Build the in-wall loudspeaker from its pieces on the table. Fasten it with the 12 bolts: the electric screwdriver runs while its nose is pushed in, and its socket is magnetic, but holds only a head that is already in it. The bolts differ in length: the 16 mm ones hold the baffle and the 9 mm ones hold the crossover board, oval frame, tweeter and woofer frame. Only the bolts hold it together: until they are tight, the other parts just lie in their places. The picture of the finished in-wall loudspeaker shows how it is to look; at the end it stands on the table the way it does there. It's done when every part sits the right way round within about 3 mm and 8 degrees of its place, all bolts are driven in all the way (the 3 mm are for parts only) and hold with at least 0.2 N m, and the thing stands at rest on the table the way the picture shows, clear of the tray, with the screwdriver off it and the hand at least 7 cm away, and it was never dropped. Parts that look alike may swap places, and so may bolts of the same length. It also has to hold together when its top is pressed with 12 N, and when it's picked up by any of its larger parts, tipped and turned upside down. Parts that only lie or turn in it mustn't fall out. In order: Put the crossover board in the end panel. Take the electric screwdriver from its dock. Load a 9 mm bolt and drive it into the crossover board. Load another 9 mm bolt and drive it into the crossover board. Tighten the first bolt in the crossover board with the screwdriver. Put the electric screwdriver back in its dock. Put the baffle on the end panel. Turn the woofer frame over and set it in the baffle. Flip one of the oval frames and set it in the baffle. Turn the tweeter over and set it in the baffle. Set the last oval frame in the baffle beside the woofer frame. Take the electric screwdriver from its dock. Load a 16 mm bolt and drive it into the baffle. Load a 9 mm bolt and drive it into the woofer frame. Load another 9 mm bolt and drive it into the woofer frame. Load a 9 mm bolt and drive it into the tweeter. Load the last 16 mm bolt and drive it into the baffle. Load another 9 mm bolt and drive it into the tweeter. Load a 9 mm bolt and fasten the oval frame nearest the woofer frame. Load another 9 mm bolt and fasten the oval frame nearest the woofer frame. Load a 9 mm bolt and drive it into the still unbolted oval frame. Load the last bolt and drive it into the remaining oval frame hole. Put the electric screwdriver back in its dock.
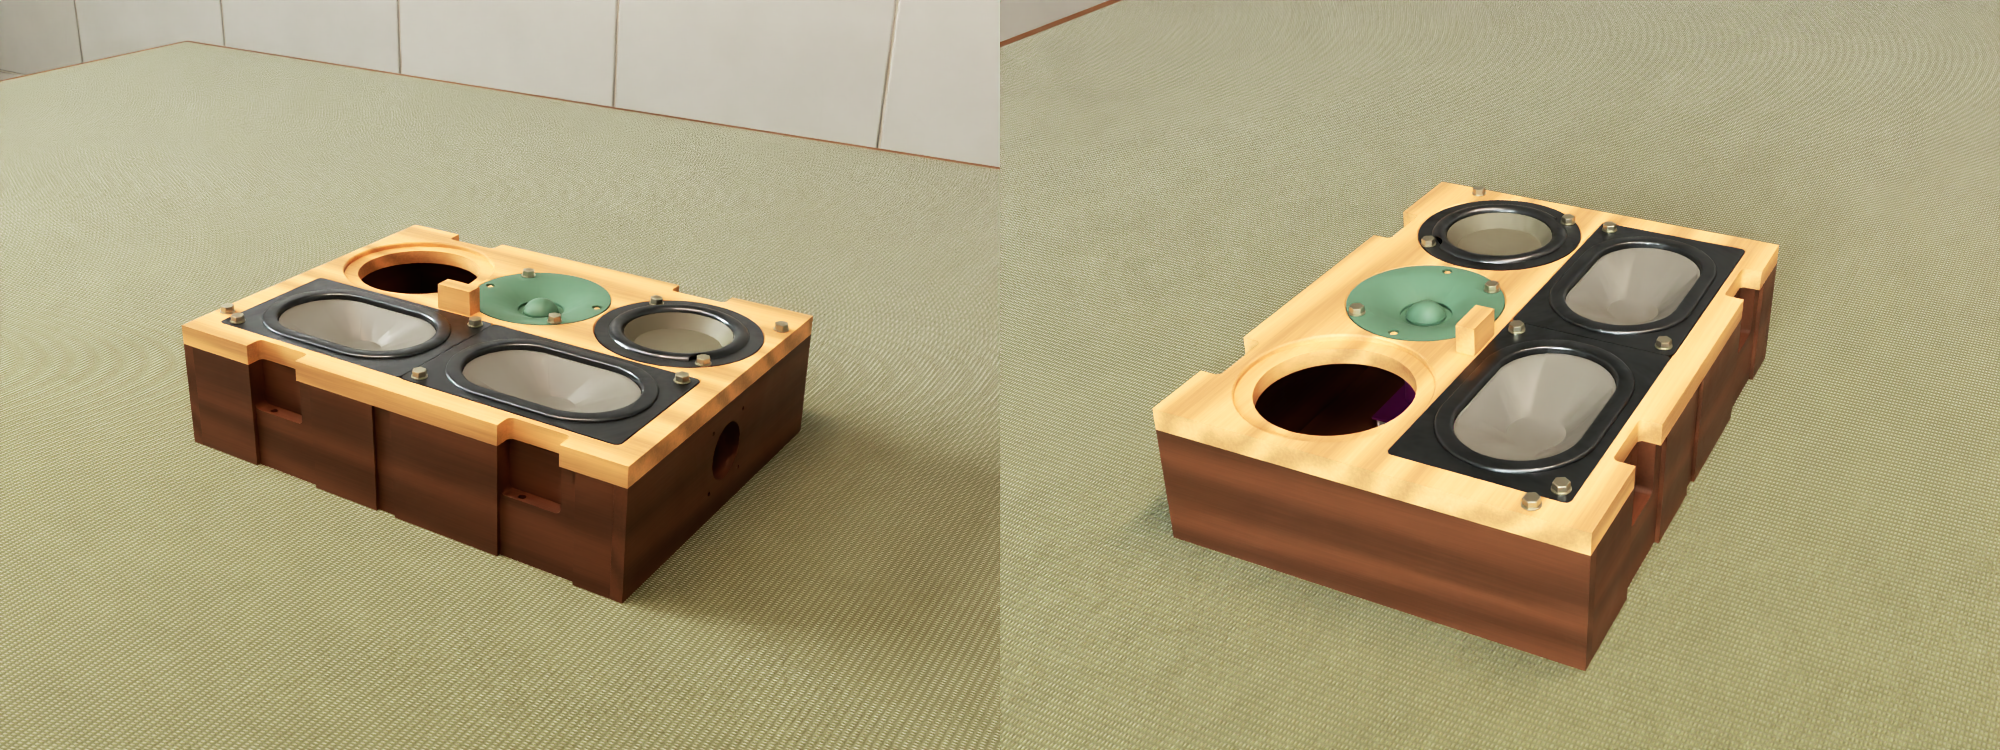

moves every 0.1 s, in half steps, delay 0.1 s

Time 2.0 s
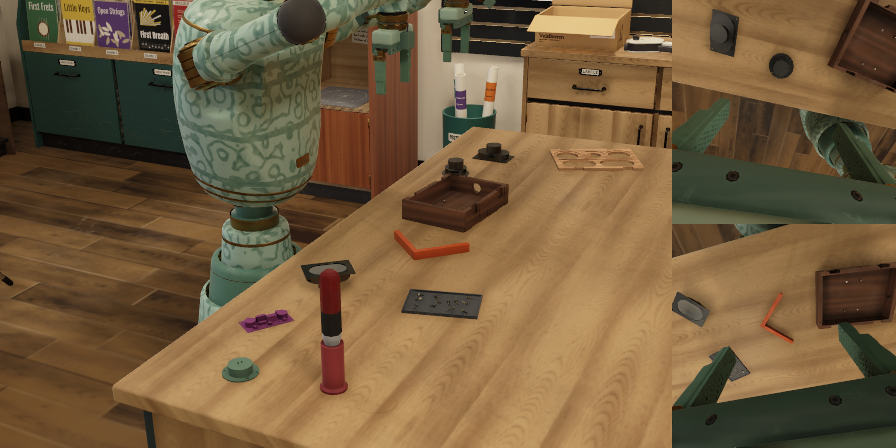C522 R526627752496600498547503588110e479577699 L569631859501600499450499413110e532607913

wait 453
R498500499
R494500485500510500500 L504510493500502500500
R489502463500526500500 L512522483500506500500
R483506442500542500500 L521538469500510500500e518514483
R480510426500552500500 L526552458500514500500
R478510421500556500500 L530560455501516498500
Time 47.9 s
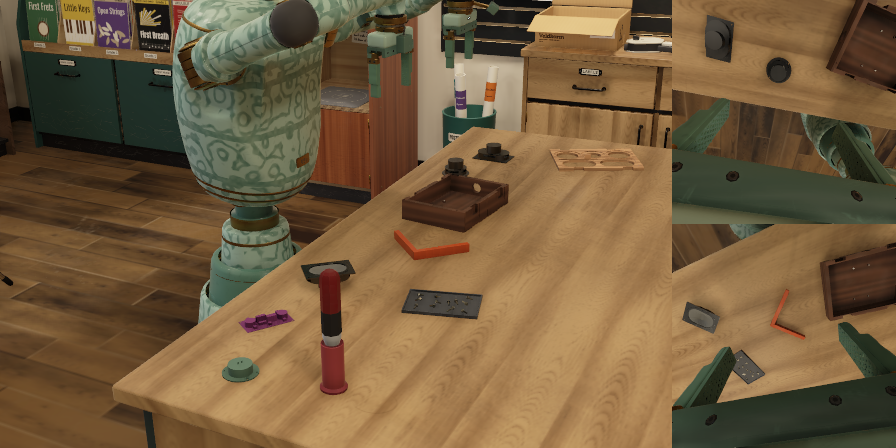C522 R524628745496600499562503579110e474578694 L572636855500600499447499415110e535609911

R477510417500558500500 L532564454501516498500
R478508419500558500500 L528552461499512497500
R476508420499558502500 L520536471498508499500
R476506420497558501500 L511520485
R476506418498556499500 L504508493501502498500
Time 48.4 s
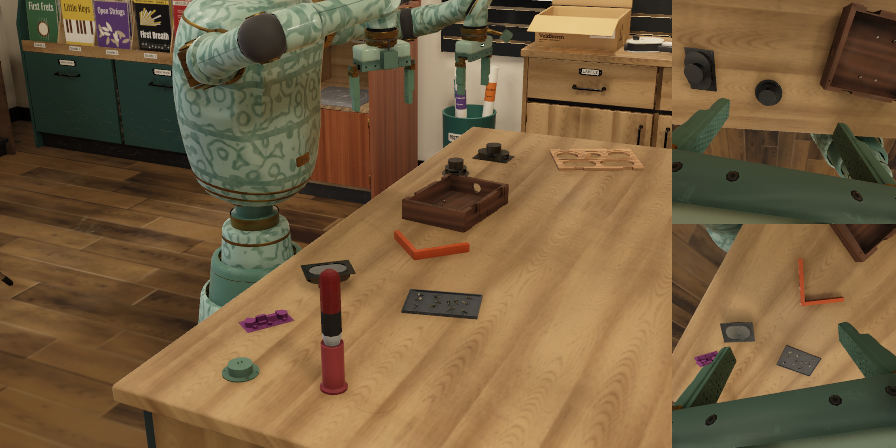C522 R517631723496600502593503535110e460583681 L579650845500600499437499422110e541618902

R476508418500556500500
R476508418500558500500
R478508421497558501500
R478506421497556501500 L499498502
R481506430500550500500
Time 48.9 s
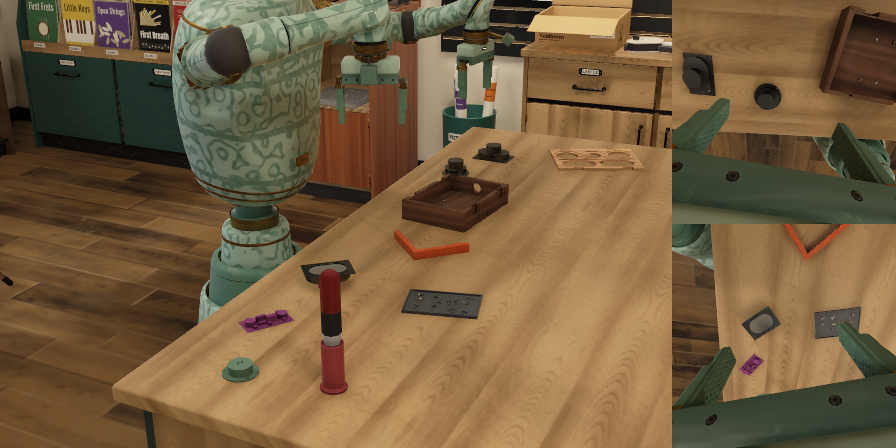C522 R509633699497600503597504477110e443587673 L580651844501600499436500423110e542619901

R485506444500540500500
R490504467498522499500
R496500488498508499500
hold
hold
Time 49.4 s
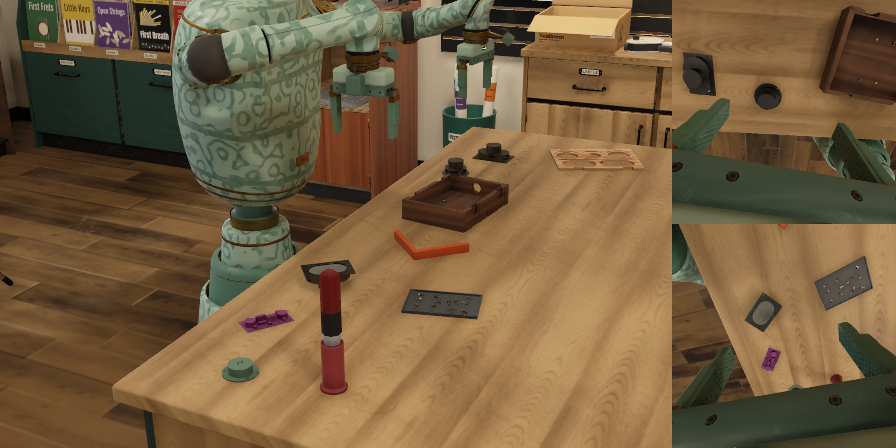C522 R505634689499600504588503453110e438589672 L580651844501600499436500423110e542619901

hold
R500502500e504510499 L498504499
R500516500 L501518498e503498505
R502534501e506536494 L503534499499500502500
R502546501500500500500e508550490 L502544501
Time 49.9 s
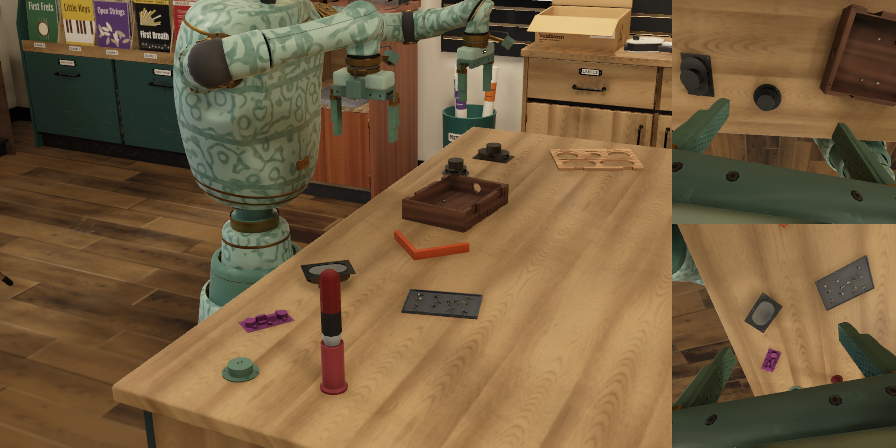C522 R506637689498600504589503454110e439591672 L580654844501600499436500423110e542620902

R500556500501500503500e508562488 L498556499e506534508
R501556498e506564487 L500558500e505532510
R498552499e506560487 L500552500e506538508
R497542501e504550489 L497542501e506538506
R497528501 L497528501
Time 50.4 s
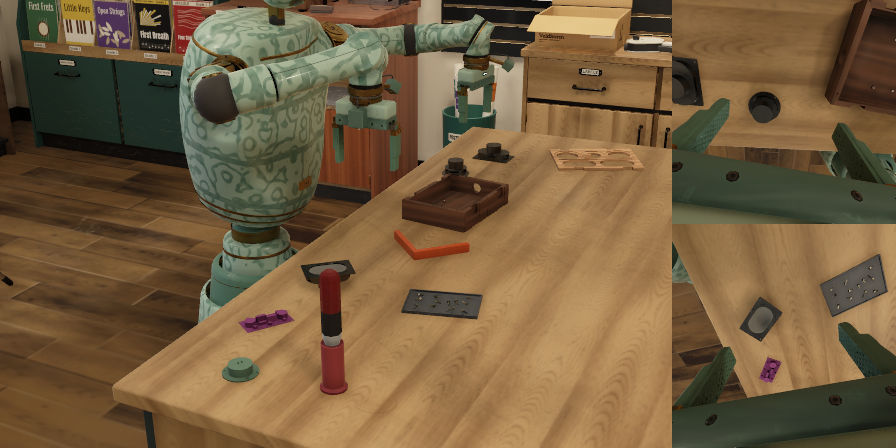C522 R506652689498600504588504454110e441609668 L580669843500600499436499423110e543630904

R497508503499500497500e499516496 L497510501
hold
L497500501
hold
hold
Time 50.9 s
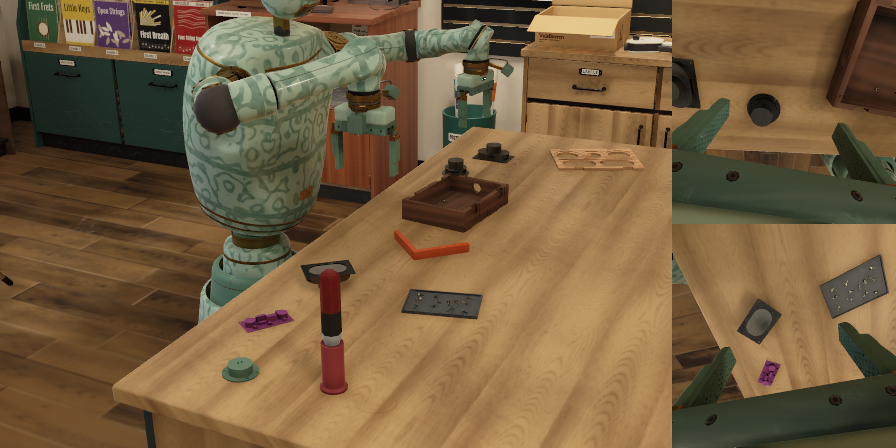C522 R506653690499600504589503454110e441611667 L580671844500600499436499423110e544633904

hold
hold
hold
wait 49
L497500497
L485502482501502498500
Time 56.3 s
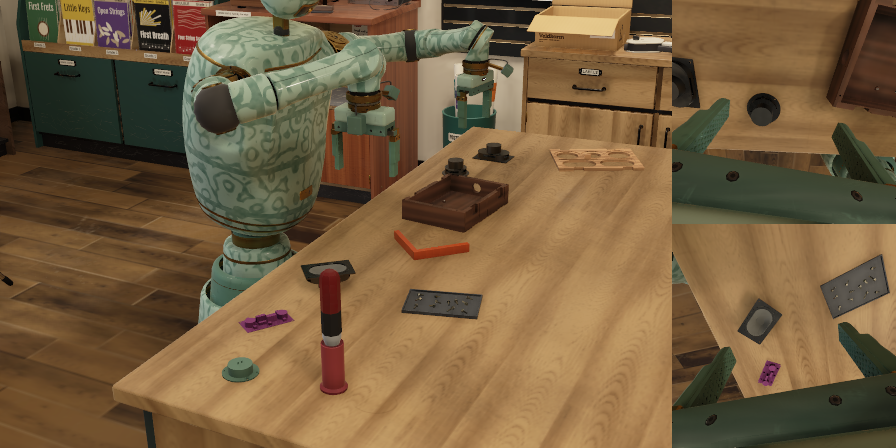C522 R505654690499600504588503454110e441611667 L580671844500600499436499423110e544633904

L471504465501506498500
L456506443500508500500e520502477
L445508429500510500500
L440510419498510499500
L438510419497510501500
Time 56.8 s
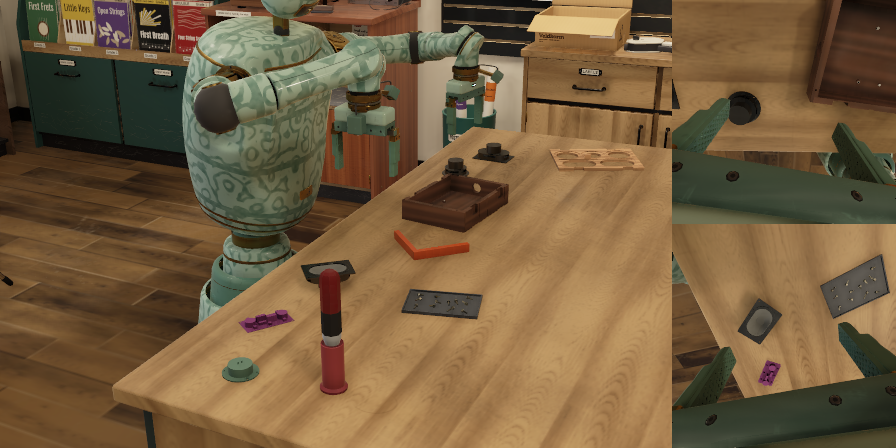C522 R505653690499600504588503454110e441611667 L571672832501600499432500427110e548634899

L437508418499510502500
L437506418500510500500
L437506418500510500500
L437508418499512502500
L438508420497512501500
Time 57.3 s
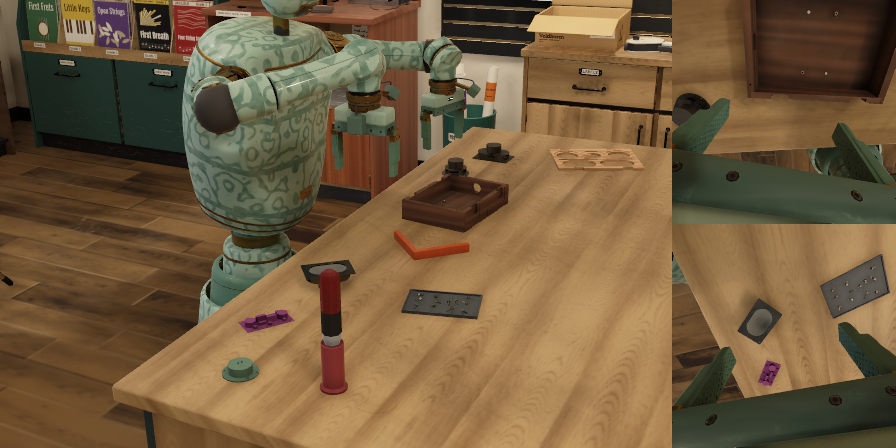C522 R505654690499600504588503454110e441611667 L555675810501600499426500433110e558636881

L438508420498510499500e526514408
L436510420498510499500
L436510420499510502500
L438506420499512502500
L437506418498512499500e497508394
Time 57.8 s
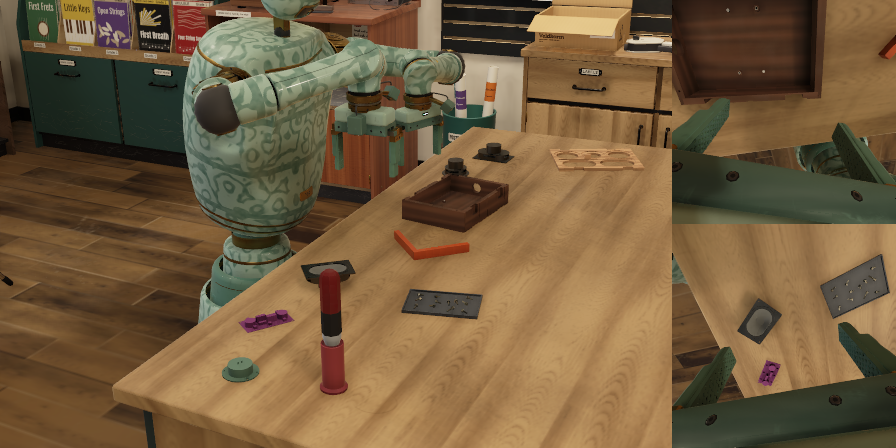C522 R506654690499600504588503454110e441611667 L538678789501600499420500441110e565638855

L438508419498510499500
L437508418497510501500
L438510419497510501500e473514403
L438514420497510501500
L442520422497510501500e459524413
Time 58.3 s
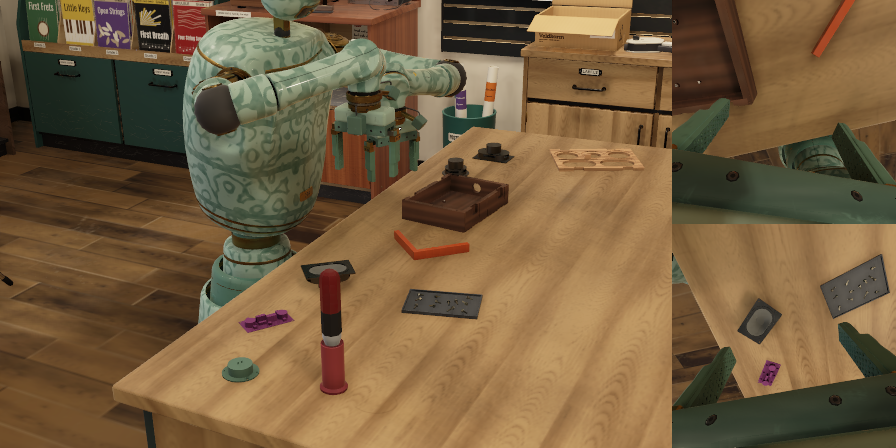C522 R505654690499600504588503454110e441611667 L521680767501600499414500449110e561639826

L446524427498510499500
L458524444498508499500
L470518463497506501500e471524465
L484510480
L494504492
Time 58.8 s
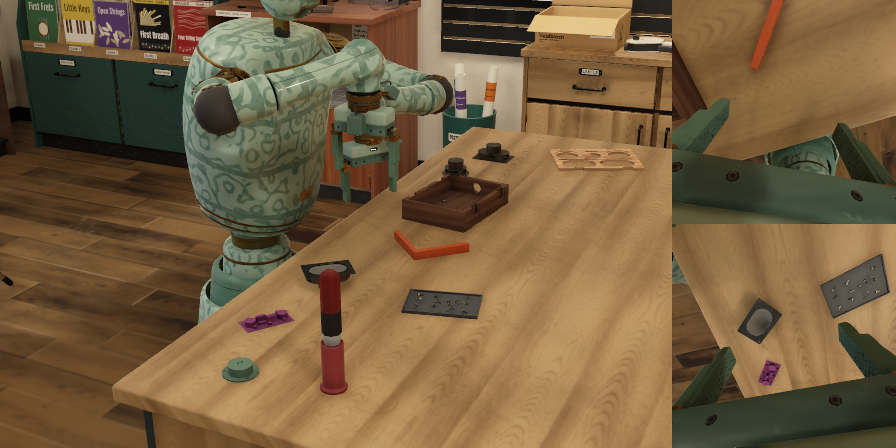C522 R505654689499600504588503454110e441611667 L508686750501600499410500456110e551644808

hold
hold
L500498500
hold
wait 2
B500496500
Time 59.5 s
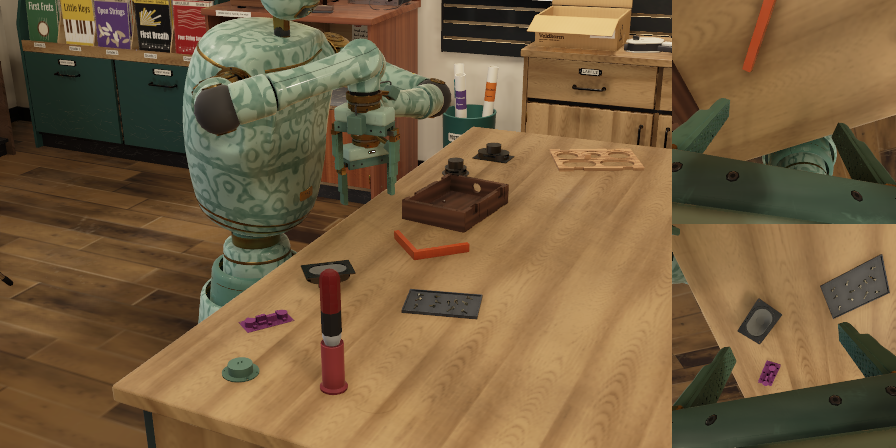C522 R505654690499600504588503454110e441611667 L508686749500600498410499456110e551646807

B500490500
B500483500
B500477500
B500471500
B500465500
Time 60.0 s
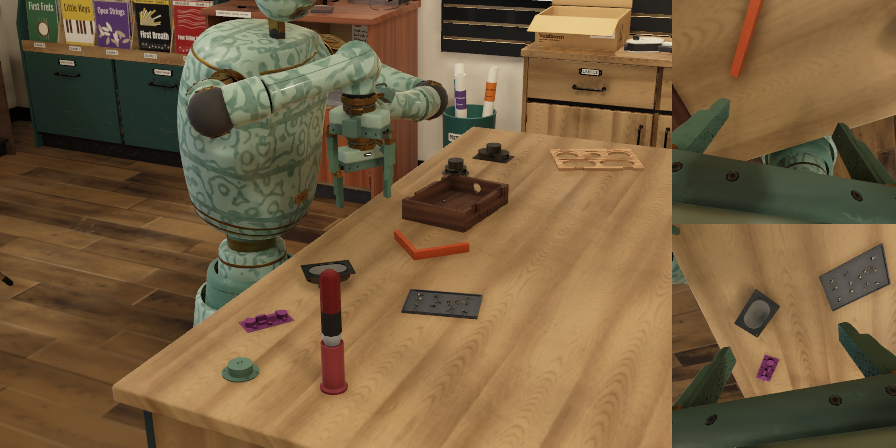C522 R502654684499600504588503454110e437611661 L504686743500600498410499456110e547646801

B500459500
B500454500
B500450501
B500447500
B500444500
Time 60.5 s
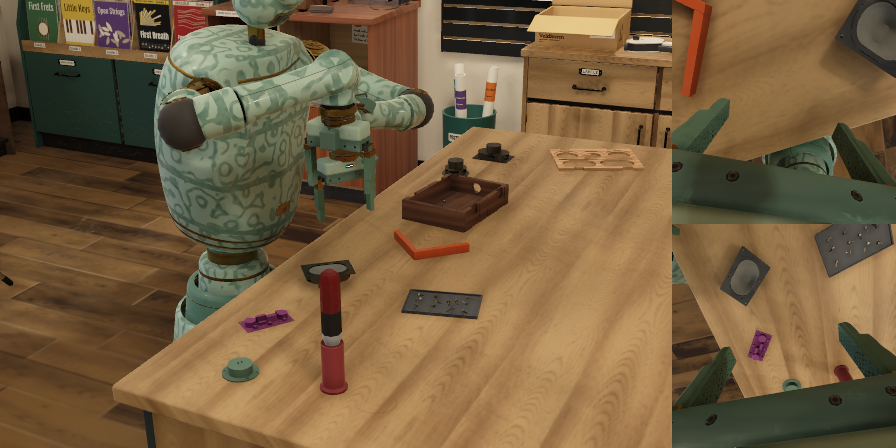C522 R492654664499600504589503454110e427611641 L494686723500600498410499456110e537646782

B500442500
B500441500
B500440500
B500442500
B500442501
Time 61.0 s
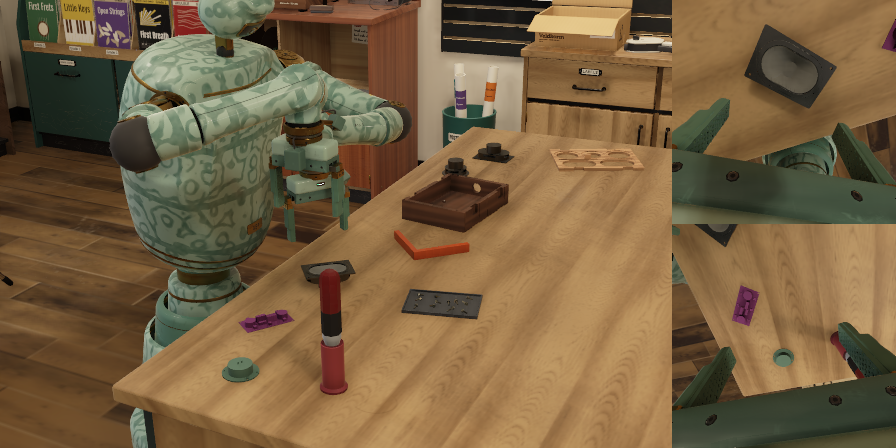C522 R477654636499600504589503454110e412611614 L479686695500600498410499456110e522646754

B500444501
B500448500
B500451500
B500455500
B500460500
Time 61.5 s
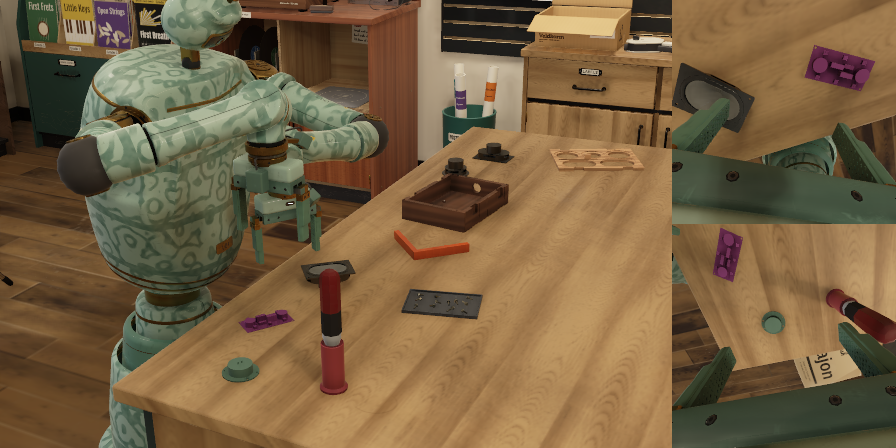C522 R463654611499600504589503454110e399611588 L465686670500600498410499456110e508645729

B500466500
B500471500
B500478500
B501484500
B500492500
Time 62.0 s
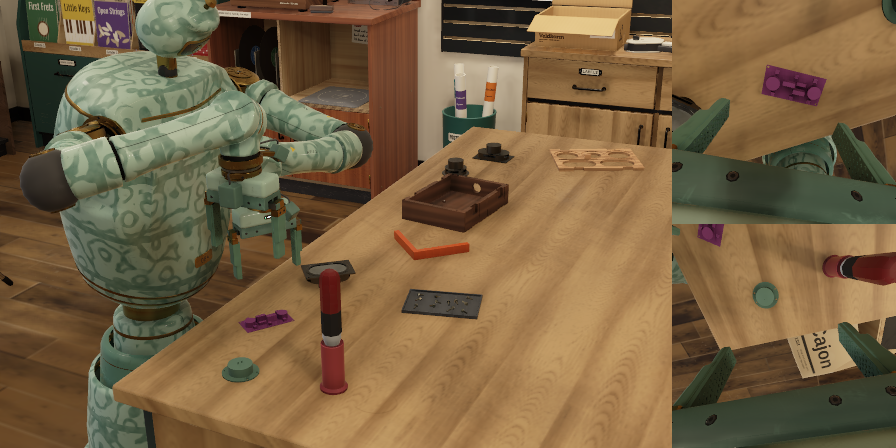C522 R455654595499600504589503454110e390611573 L457686654500600498410499456110e500645713

hold
hold
hold
hold
hold
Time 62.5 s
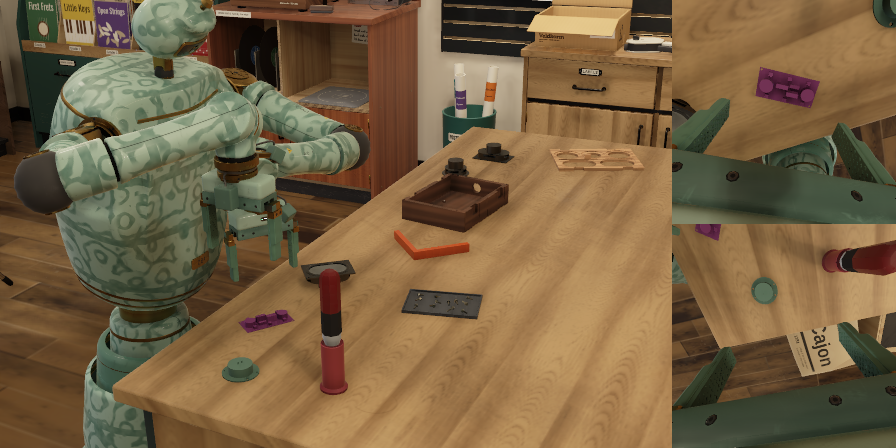C522 R454654594499600504589503454110e389611571 L456686653500600498410499456110e499646711

hold
hold
hold
hold
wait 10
L498516499
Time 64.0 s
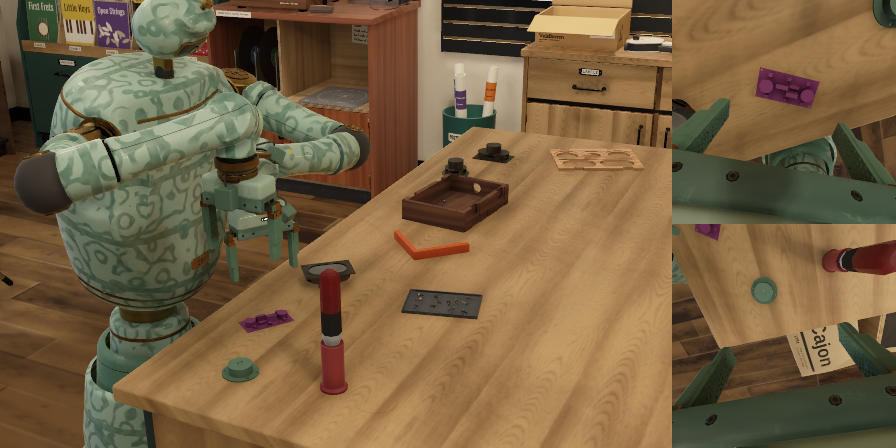C522 R454654594499600504589503454110e390611571 L456686653500600498410499456110e499646712

L497536497
L497542497
L499538497
L498526499502500501500
L498512499
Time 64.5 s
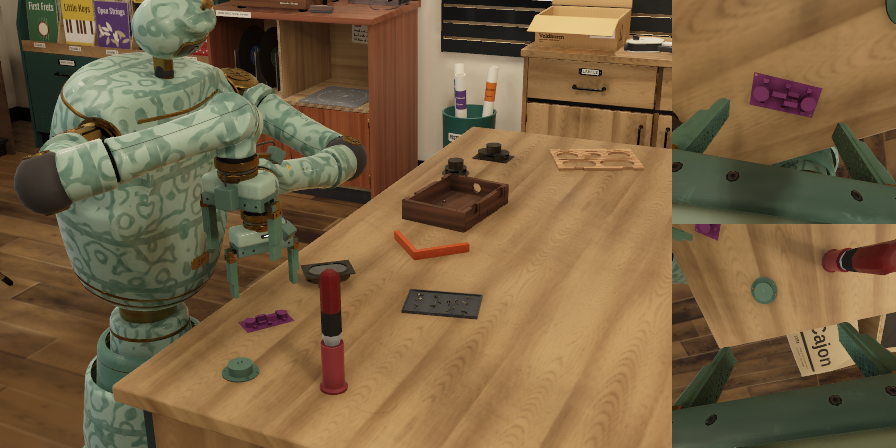C522 R454654594499600504589503454110e390611571 L456695652500600498410499456110e497652712

L498504499
hold
hold
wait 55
L499506502498500499495e497514503
L500526500
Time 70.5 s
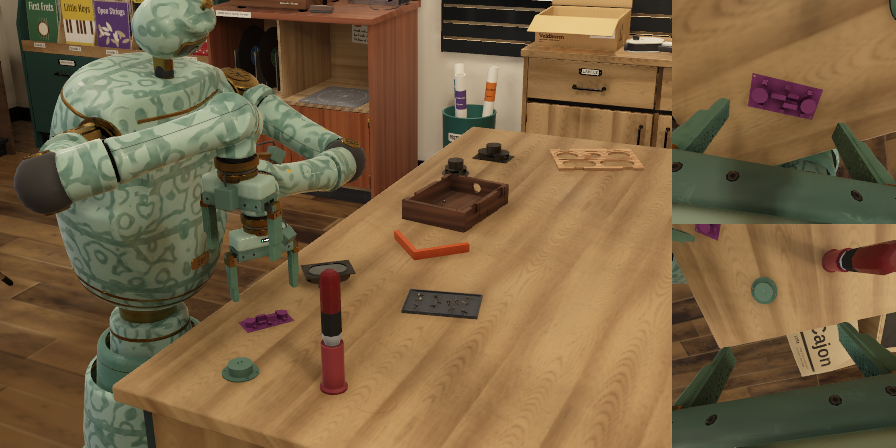C522 R454654594499600504589503454110e390611571 L456697652500600498410499456110e497654712

L500542500500502500492
L498544499
L498536499
L498522499
L500510500
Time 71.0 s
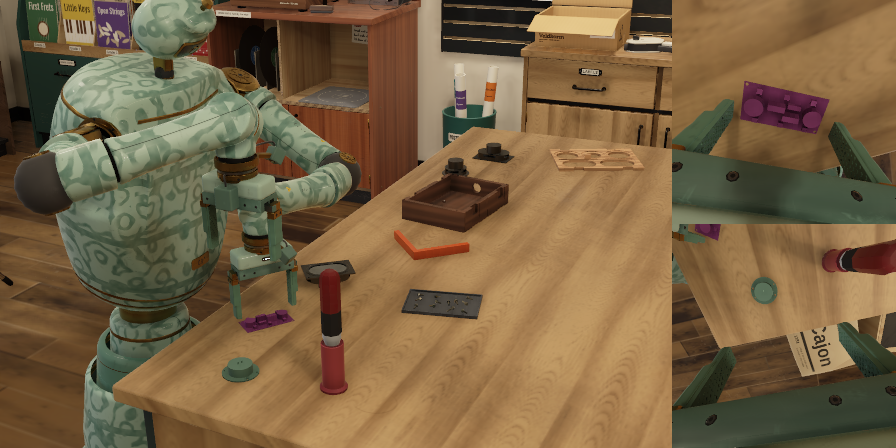C522 R454654594499600504589503454110e390611571 L456706652500600499410499457102e494661714

hold
hold
L499498502
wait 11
L499508502e494512504
L499516502
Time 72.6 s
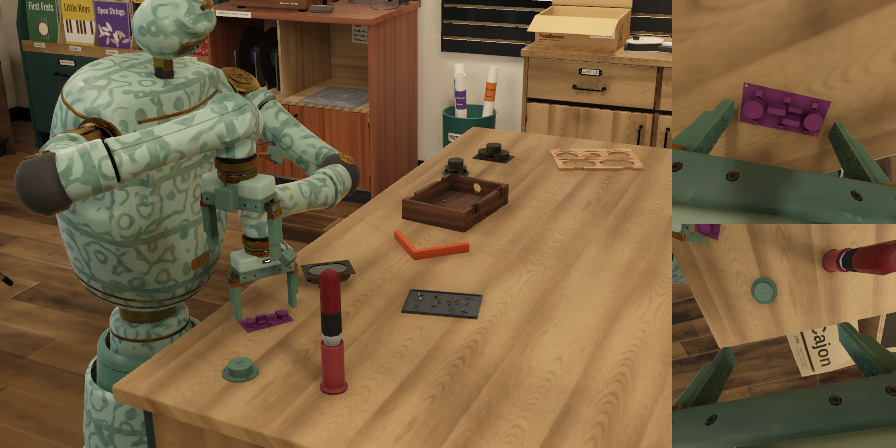C522 R454654594499600504589503454110e390611571 L456707652500600499410499457102e494662714

L499516502
L500512500
L500508500
L497506501
hold
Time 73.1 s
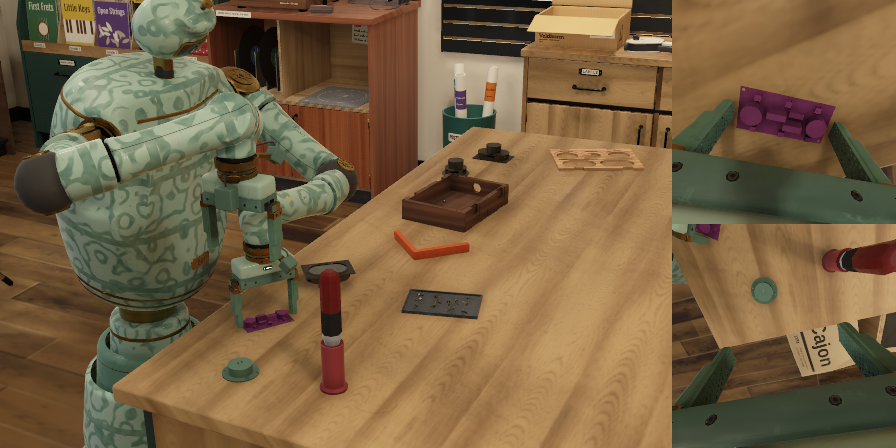C522 R454654594499600504589503454110e390611571 L456711652500600499410499457102e492665715

L500500500
L500500500500500500473
hold
hold
hold
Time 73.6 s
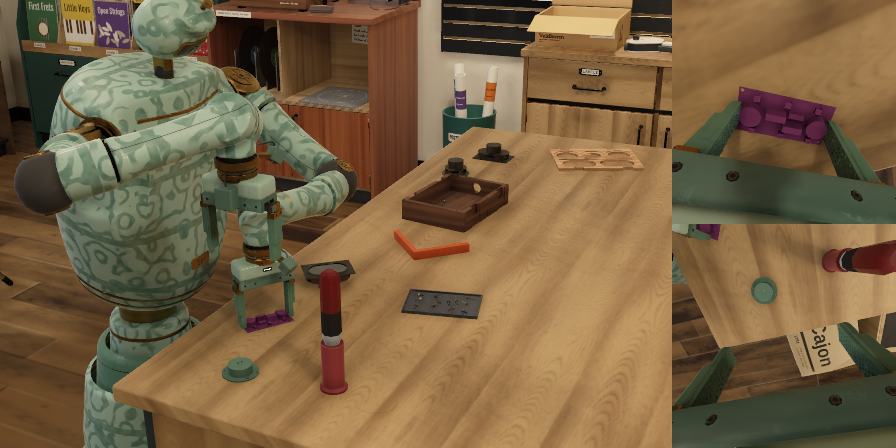C522 R454654594499600504589503454110e390611571 L456711652500600499410499457087e492665715

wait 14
L500490500
L499468502
L501446503
L504434506e521456492
L513430517500502500500
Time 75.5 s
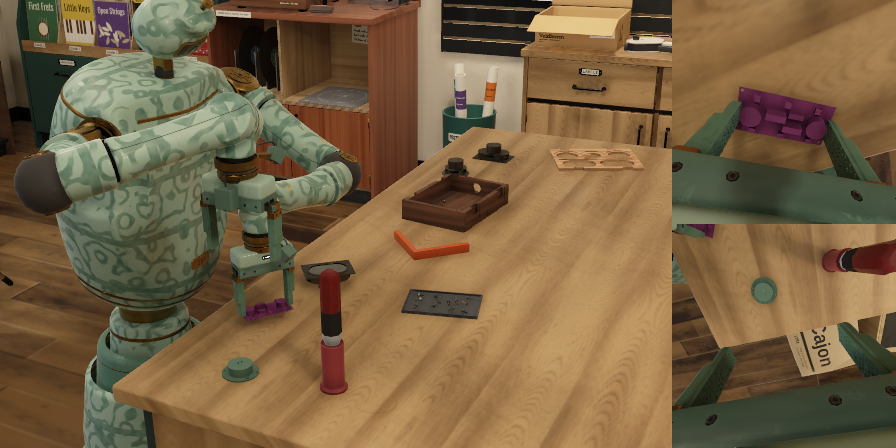C522 R454654594499600504589503454110e390611571 L456703652500600498410499457087e494660714

L526434536502508501500
L541442554502514501500
L553454568502518501500e544470569
L560468579502520501500
L563486584502520501500e534498595
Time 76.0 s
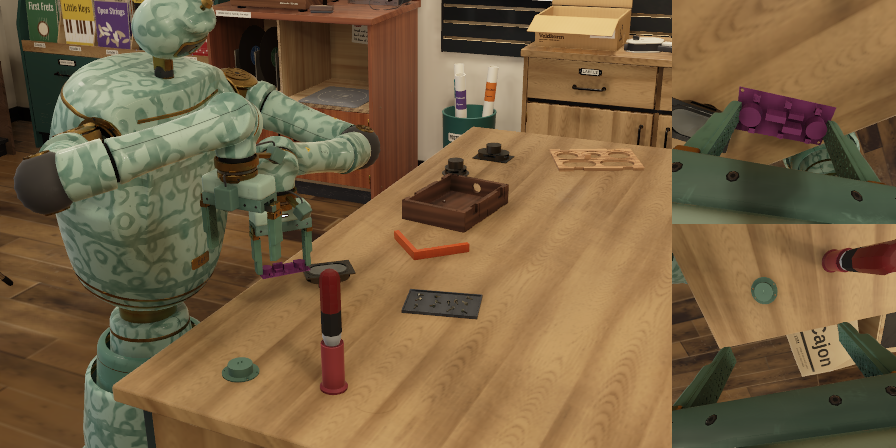C522 R454653594499600504589503454110e389611571 L468687667499600498405499469087e506648728

L564494587502518501500
L564500587502518501500e518510605
L562500586503518499500
L564502587501520498500e500512608
L566500587500520500500
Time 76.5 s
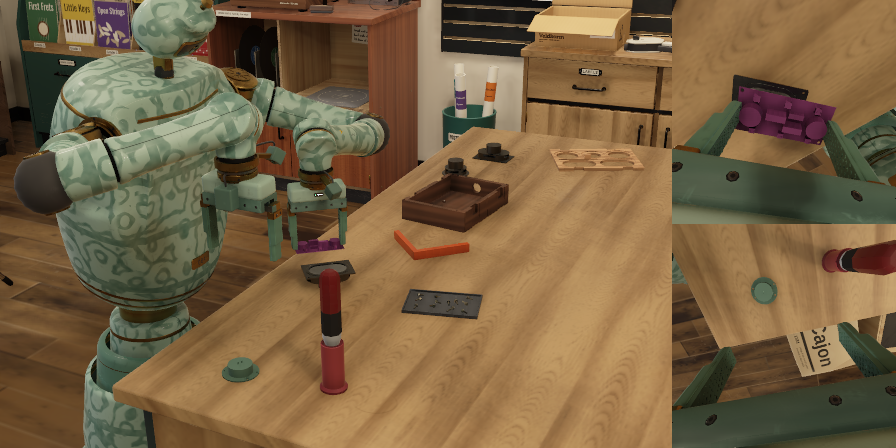C522 R454654594499600504589503454110e389611571 L483687688499600498401499484087e511650750

L565500589502518501500
L566500587503518499500e480504599
L564500587503518499500
L564502587503518499500
L564500587501518498500e464500585
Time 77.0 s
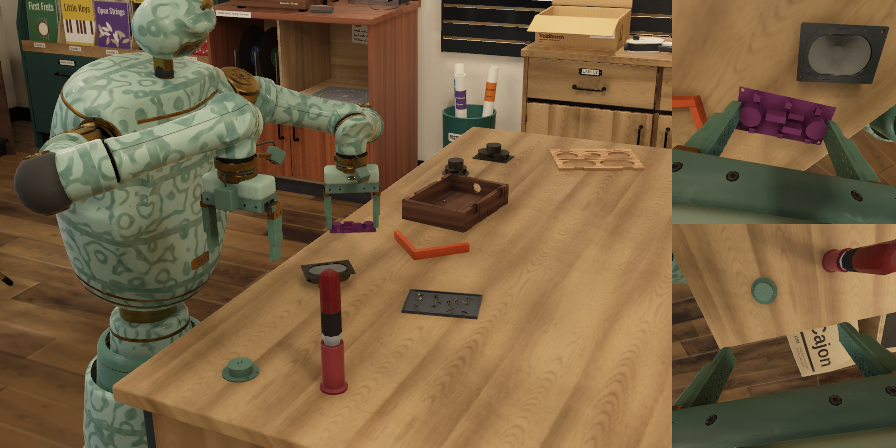C522 R454654594499600504589503454110e389611571 L500687711498600499400498501087e506652778

L565500589500520500500
L566500587502520501500
L565500585503518499500
L564500587501518498500
L564500587501518498500e465488548
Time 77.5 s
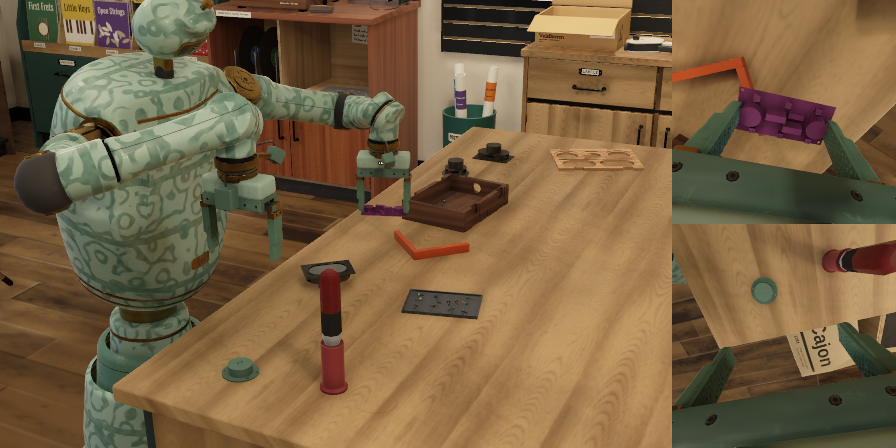C522 R454654594499600504589503454110e389611571 L520687737498600499402498521087e494649801

L564498587501518498500
L564500587501518498500
L565498585501518498500
L565498585501518498500
L565498585500518500500e493500508
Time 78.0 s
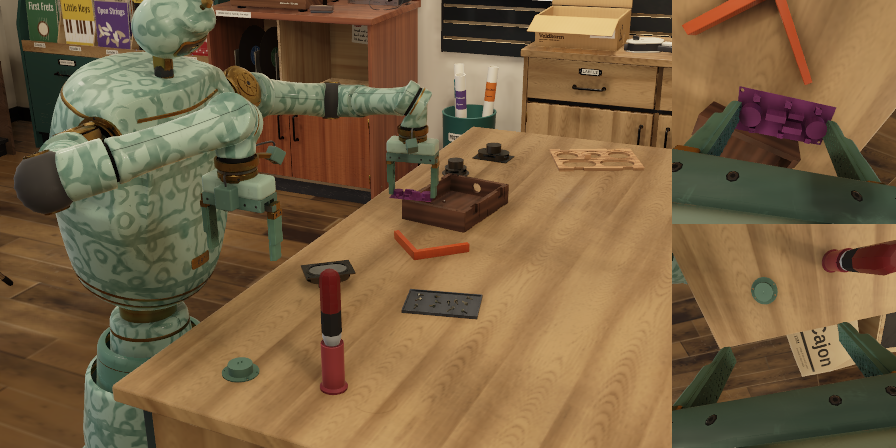C522 R454654594499600504589503454110e389611571 L537687760498600499407499537087e488645810

L563500584502518501500
L563500584503518499500
L565500585501518498500
L565506585501518498500
L559514576503518499500
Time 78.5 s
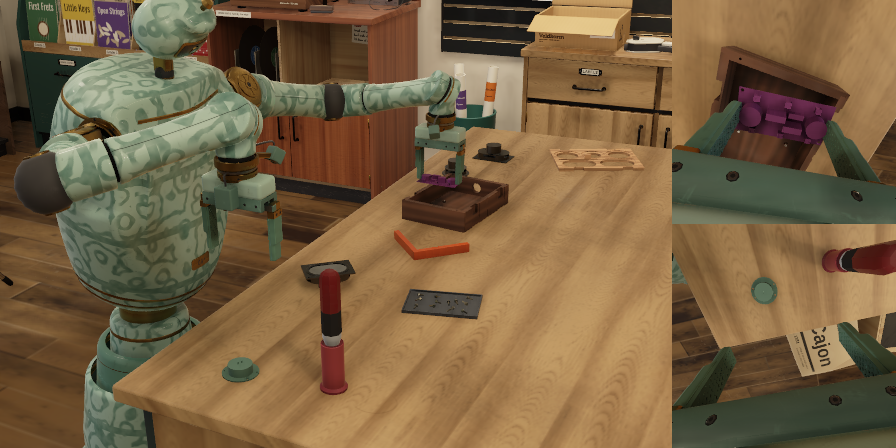C522 R454653594499600504589503454110e390611571 L555687783497600499415498553087e490647807

L546524559503516499500
L531530540503510497500
L518536523
L509540511501502498500
L505542504
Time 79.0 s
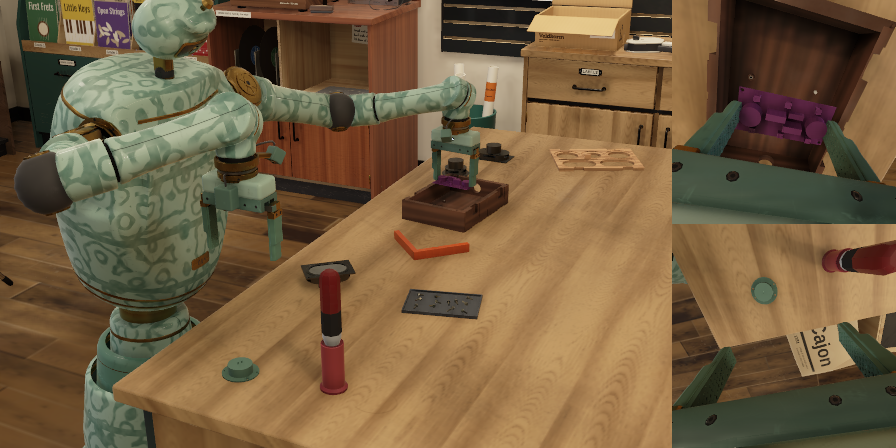C522 R454654594499600504589503454110e390611571 L563696794498600500420498560087e493652802

L503540499
L501536498
L500526500
L498516499
L498508499
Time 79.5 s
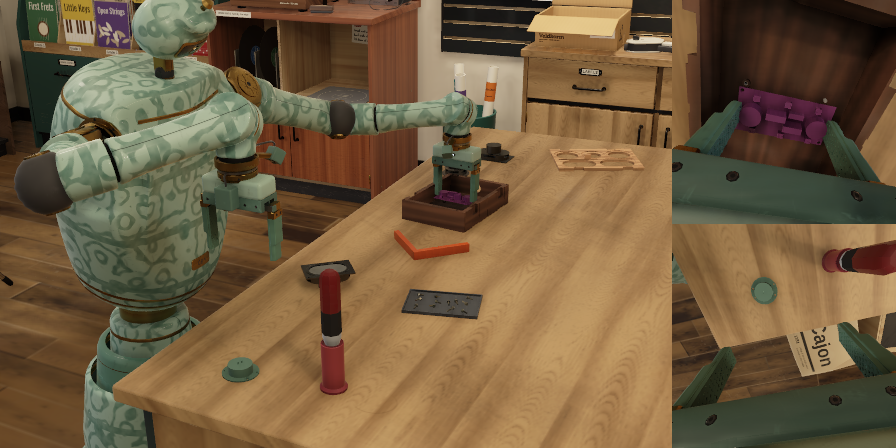C522 R454654594499600504589503454110e390611571 L563704794498600500420498560087e492656800

hold
hold
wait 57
L500504500
L500510500e498512493
L502514501499502497500
